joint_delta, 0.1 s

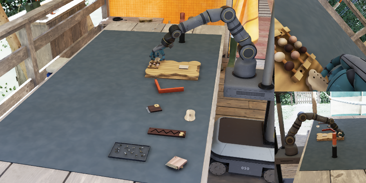R joints -8 25 11 88 -25 35 33, 586 140 21, -1 0 -100, 100 1 -1, 18, tips 14 18 91, 14 59 92, 5 38 52. Torso joints 308. Base. Camera 171 2074 831, 24 -85 -46, -97 -25 -4

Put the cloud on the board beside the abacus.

R499502498502498496502485t500503499i501495498m500500500
